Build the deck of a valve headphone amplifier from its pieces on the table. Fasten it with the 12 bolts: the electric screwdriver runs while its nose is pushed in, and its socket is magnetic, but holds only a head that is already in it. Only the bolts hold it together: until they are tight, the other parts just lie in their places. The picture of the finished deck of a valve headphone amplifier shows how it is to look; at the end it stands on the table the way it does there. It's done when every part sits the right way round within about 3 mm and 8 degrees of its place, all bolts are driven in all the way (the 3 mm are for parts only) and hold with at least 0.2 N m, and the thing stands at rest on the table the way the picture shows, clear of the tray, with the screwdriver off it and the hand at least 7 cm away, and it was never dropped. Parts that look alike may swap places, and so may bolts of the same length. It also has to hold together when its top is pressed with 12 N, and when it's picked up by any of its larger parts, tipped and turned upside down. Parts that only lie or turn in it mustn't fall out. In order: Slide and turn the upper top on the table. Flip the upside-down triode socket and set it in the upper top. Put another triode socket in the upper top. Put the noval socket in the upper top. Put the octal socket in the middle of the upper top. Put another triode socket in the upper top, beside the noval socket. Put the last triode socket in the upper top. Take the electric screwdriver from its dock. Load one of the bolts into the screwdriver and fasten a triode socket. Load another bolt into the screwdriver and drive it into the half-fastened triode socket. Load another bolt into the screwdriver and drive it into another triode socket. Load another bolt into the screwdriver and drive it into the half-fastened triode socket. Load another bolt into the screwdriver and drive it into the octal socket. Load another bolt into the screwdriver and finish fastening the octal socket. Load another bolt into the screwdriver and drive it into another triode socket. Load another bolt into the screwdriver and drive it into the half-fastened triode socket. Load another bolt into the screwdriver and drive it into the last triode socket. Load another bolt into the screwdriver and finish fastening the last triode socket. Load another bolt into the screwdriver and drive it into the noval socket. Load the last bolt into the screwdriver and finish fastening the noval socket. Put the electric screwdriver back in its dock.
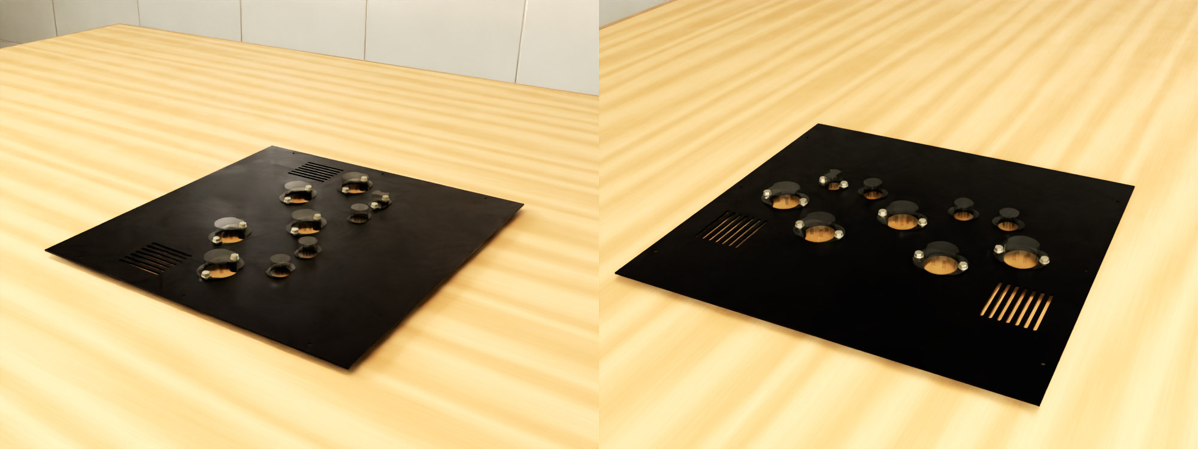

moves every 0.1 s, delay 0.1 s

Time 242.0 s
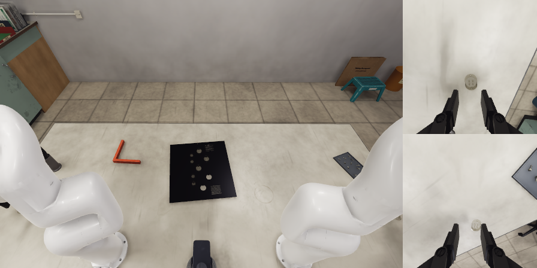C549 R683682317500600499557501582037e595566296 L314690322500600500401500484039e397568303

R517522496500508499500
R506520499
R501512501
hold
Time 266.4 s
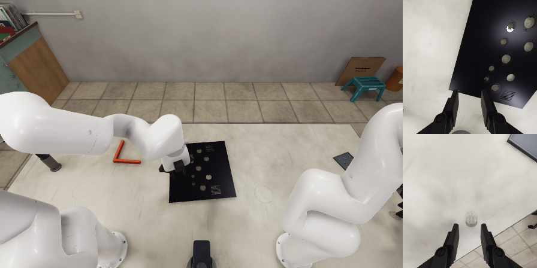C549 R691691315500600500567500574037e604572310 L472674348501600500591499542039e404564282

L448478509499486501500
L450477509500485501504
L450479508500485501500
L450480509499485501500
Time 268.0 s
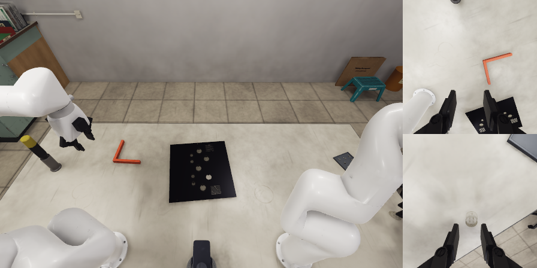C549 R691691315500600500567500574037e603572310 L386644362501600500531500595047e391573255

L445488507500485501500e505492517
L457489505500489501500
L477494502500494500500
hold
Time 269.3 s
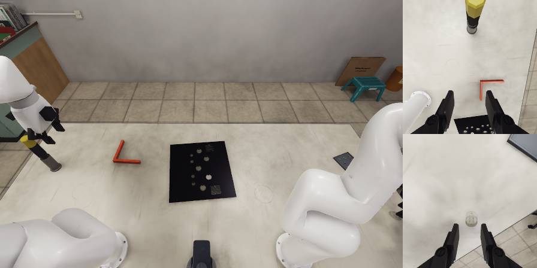C549 R691691315500600500567500574037e604572310 L362637364499600500508500600054e395569262

L473479503501490506500e531489519
L471481505500490506500e530489527
L469487506499490504500e525491534
L467496508499490502500e517494540
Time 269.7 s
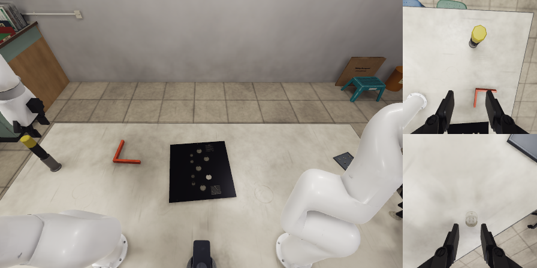C549 R691691315500600500567500574037e603572310 L352629366490600501495498600054e406565270

L465505508499490500500e507497541
L465513509499491498500
L464518507499491496500
L466520505500492495500
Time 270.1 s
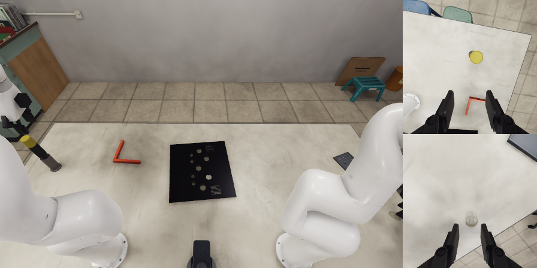C549 R691691315500600500567500574037e603572310 L339630369490599498482500598054e410563286

L471519503502493495500e483505523
L476517501503494495500
L483513500503496496500
L491507501
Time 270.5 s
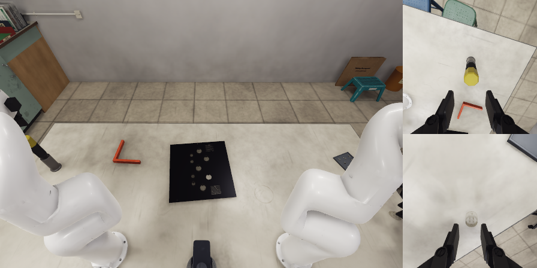C549 R691691315500600500567500574037e604572310 L326638370498600498472501596054e403565296

hold
hold
hold
hold
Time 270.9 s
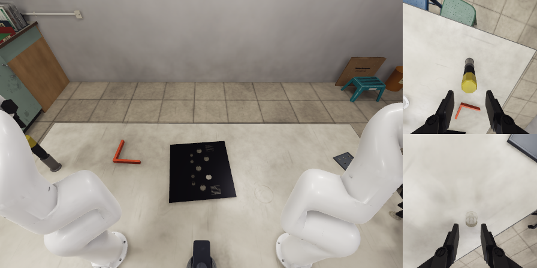C549 R691691315500600500567500574037e604572310 L324640371499600500470500596054e401566298

hold
L500500500500500499500
hold
L500500500500500500500
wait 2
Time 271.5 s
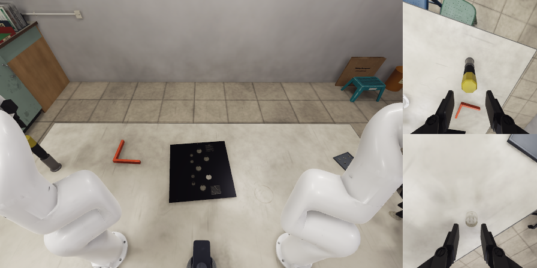C549 R691691315500600500567500574037e604572310 L324640371500600500470500595054e401566298

hold
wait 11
R500501500
R502507500500501500500
R504515499
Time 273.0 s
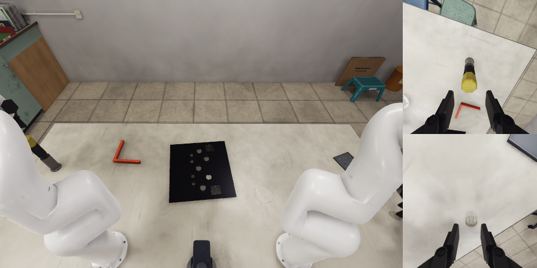C549 R691691315500600500567500574037e604572310 L324640371500600500470500596054e401566298

R504518499500501500500
R503515500
R502512501
R501511500
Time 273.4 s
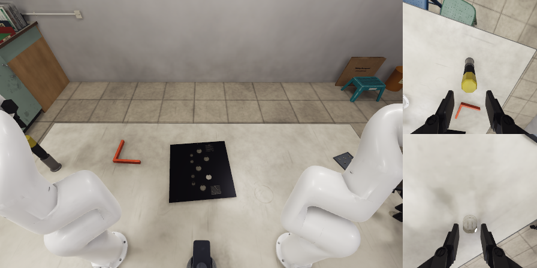C549 R693697315500600500568500573037e607575313 L324640371500600500470500596054e401566298

R500507500
hold
R500500500
R500500500500500500476
R500500500
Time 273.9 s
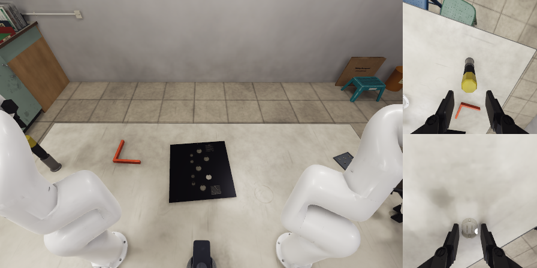C549 R693700315500600500568500574037e609576315 L324640371500600500470500596054e401566298

hold
hold
hold
hold
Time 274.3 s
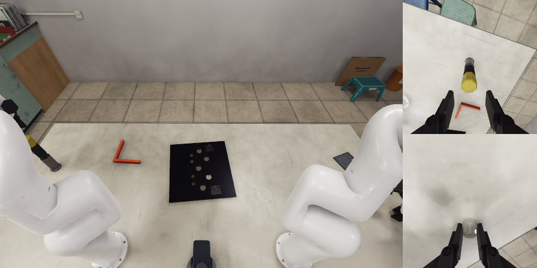C549 R693700315500600500568500574025e609576315 L324640371500600500470500596054e401566298

hold
hold
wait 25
R500497500
R500488500
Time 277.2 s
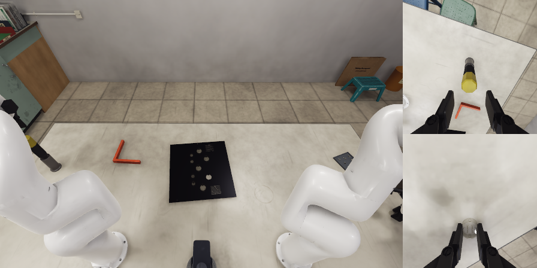C549 R693700315500600500568500574024e609576315 L324640371500600500470500596054e401566298

R497478501500497500500
R486472502499491499500
R470474506499485499500
R457483510500482499500
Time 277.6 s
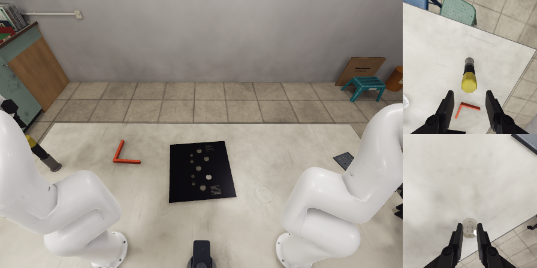C549 R691692315500600500564500577024e604572310 L324639371500600500470500596054e401566298

R448493512499481500500
R444500513499480500500
R446500514500480499500
R445500513500480500500
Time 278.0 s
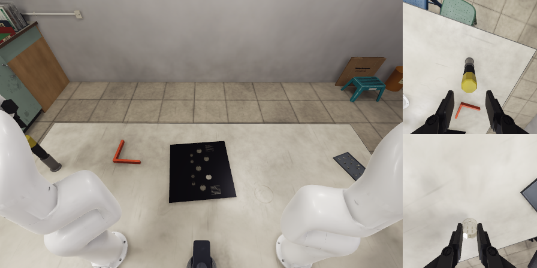C549 R672688319502600499541500591024e593564288 L324640371500600500470500596054e402566298

R447498513500481499500
R446499512499481499500
R443500513499480499500
R444499513499480500500
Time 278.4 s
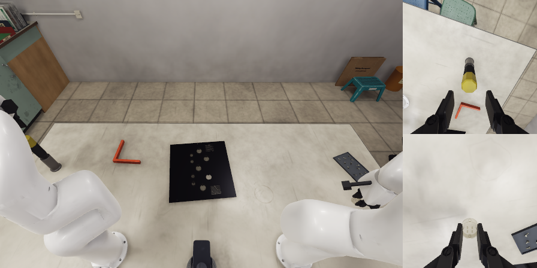C549 R649687325504600500515499599024e586565265 L324640371500600500470500596054e402566298

R444499511499480500500
R444501512499481500500
R444502513499481499500
R444500513499480499500
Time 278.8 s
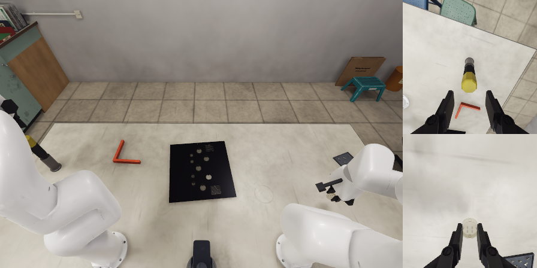C549 R626687330506600500487501599024e581570251 L324640371500600500470500596054e401566298

R446499512499480500500
R444499512499480500500
R444500512498480500500
R445500512499481500500
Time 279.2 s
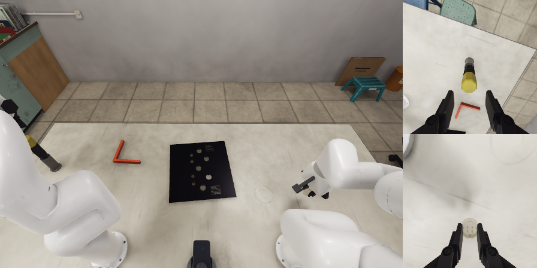C549 R604687335508600500460503592024e585574244 L324640371500600500470500596054e401566298

R446500513499481500500
R444500514498480500500
R442500515498480500500
R442500515498480501500
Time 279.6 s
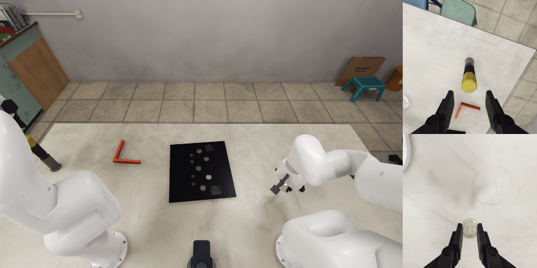C549 R582687339510599501437506577024e593571251 L324640371500600500470500596054e401566298

R444500515498481501500
R443499516498481500500
R442499516498480500500
R444498514498480500500
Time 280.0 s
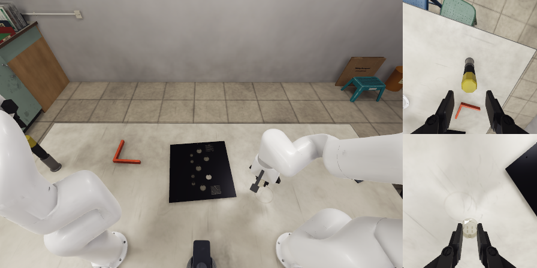C549 R559687345511599501418509557024e592565269 L324639371500600500470500596054e402566298

R444498513498480500500
R446498512498481499500
R446498512498481499500
R446499514498481499500
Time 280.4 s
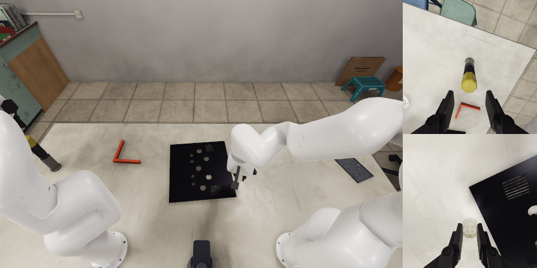C549 R536687350513599501406512531024e582563284 L324639371500600500470500596054e402566298

R444501515498480499500
R446504513498481499500
R452508511498483500500
R471516506498487500500
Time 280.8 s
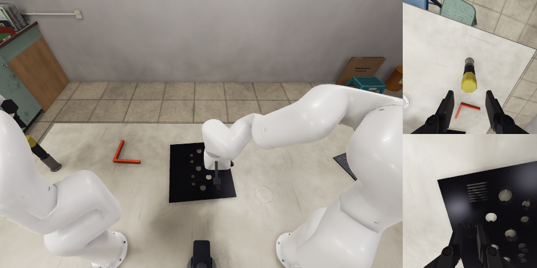C549 R514687356514599501401514504024e568565295 L324639371500600500470500596054e402566298

R489522504499491500500
R498521501
R500516501
R500508500
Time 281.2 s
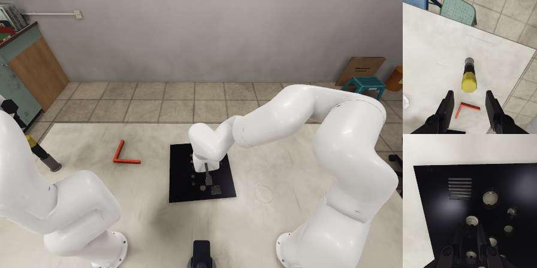C549 R506694358515599501402515490024e559569302 L324640371500600500470500596054e402566298

hold
hold
hold
hold
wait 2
